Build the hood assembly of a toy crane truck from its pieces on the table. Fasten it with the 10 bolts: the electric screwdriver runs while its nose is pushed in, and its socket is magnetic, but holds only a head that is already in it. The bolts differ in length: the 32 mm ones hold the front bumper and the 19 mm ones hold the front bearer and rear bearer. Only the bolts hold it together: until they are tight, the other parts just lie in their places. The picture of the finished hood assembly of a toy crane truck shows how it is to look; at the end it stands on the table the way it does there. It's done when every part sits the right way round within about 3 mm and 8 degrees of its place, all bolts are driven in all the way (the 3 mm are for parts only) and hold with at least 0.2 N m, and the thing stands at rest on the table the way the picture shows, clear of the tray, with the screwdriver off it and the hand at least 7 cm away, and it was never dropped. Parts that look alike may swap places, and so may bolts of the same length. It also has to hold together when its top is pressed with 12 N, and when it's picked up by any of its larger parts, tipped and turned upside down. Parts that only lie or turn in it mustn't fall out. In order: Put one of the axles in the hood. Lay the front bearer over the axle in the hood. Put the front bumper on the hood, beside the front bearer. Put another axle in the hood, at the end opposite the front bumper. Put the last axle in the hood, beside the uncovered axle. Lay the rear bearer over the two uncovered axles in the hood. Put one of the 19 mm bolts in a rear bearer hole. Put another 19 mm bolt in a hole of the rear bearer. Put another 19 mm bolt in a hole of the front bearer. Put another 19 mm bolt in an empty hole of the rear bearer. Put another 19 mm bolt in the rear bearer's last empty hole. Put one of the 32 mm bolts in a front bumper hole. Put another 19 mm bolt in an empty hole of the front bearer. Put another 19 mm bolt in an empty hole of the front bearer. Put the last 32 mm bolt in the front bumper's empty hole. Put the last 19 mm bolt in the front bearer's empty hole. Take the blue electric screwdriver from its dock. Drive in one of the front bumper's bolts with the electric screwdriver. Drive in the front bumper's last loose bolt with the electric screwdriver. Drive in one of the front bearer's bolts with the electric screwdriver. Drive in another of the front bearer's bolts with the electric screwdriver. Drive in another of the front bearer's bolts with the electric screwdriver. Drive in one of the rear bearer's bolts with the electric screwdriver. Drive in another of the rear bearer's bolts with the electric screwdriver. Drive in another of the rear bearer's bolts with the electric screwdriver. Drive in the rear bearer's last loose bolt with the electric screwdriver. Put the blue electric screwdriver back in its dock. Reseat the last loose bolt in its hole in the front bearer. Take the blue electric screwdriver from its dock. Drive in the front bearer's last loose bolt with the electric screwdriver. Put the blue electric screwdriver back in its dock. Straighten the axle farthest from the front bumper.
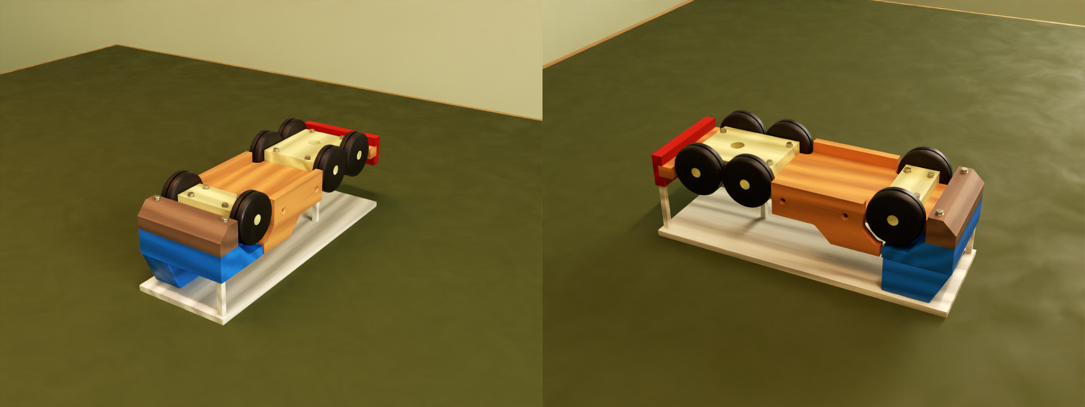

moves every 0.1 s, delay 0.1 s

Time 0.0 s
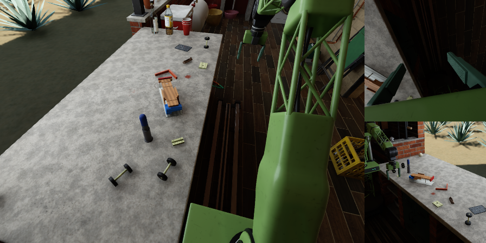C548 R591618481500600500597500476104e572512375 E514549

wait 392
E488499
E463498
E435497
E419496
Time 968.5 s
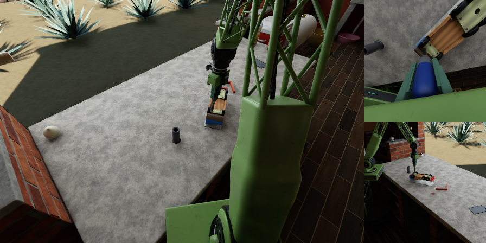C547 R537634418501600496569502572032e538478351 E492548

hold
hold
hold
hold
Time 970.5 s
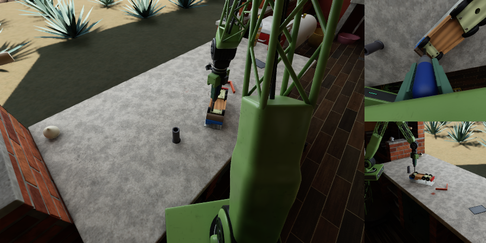C547 R537634418501600496569502572032e538478351 E492548

hold
hold
R501505501
hold
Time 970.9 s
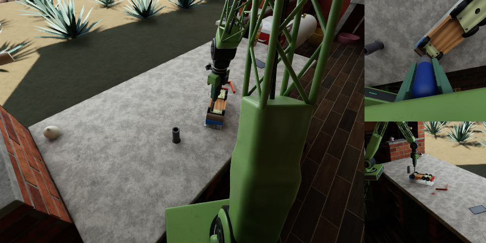C547 R537634418501600496569502572032e538478351 E492548

hold
R501504502
hold
hold
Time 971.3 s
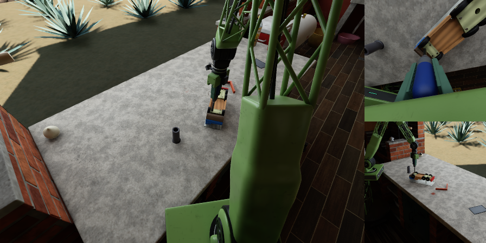C547 R537634418501600496569502572032e538479351 E492548

hold
R502505501
hold
hold
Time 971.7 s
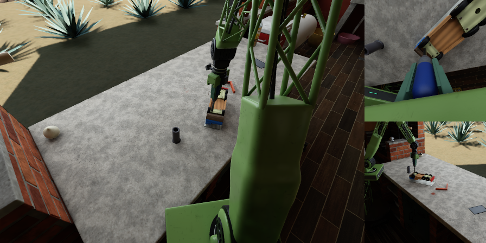C547 R537634418500600496569502572032e538478351 E492548

R501504501
hold
hold
hold
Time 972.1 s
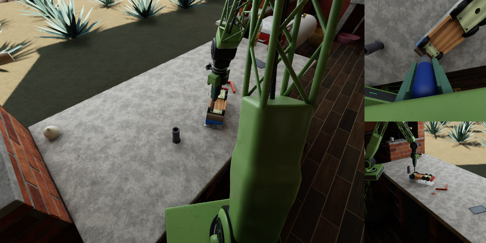C547 R537634418501600496569502572032e538478351 E492548

hold
hold
hold
hold
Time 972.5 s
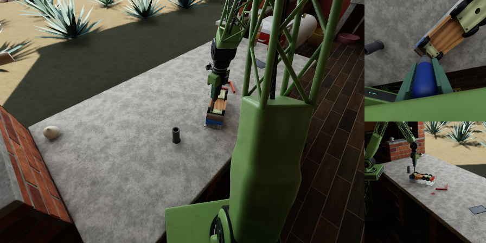C547 R537634418501600496569502572032e538478351 E492548

hold
hold
hold
hold
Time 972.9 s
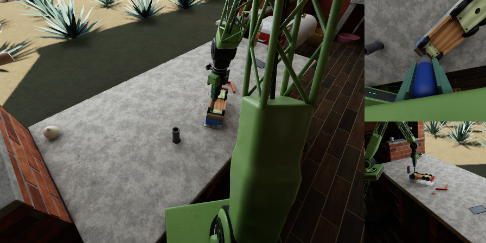C547 R537634418501600496569502572032e538478351 E492548

hold
R501504502
hold
hold
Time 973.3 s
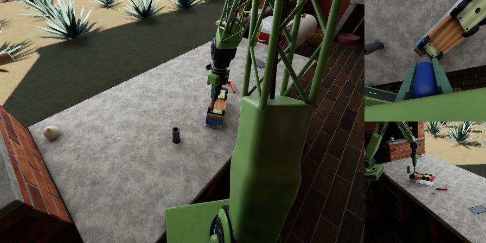C547 R537634418501600496569502572032e538479351 E492548

hold
hold
hold
R501505502
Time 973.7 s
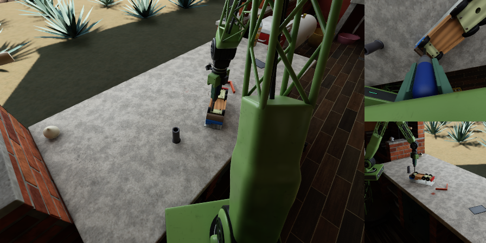C547 R537634418501600496569502572032e538478351 E492548

hold
hold
hold
hold
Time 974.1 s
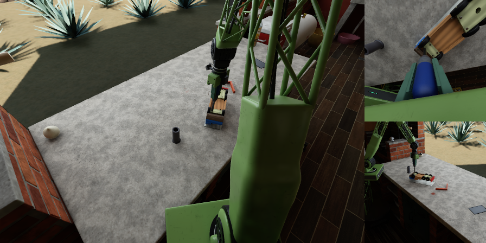C547 R537634418501600496569502572032e538479351 E492548

hold
hold
hold
hold
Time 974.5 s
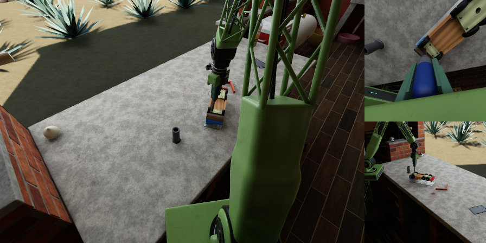C547 R537634418501600496569502572032e538479351 E492548

hold
hold
hold
hold
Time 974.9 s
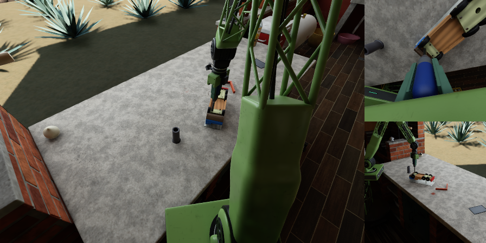C547 R537634418501600496569502572032e538479351 E492548

hold
hold
hold
hold
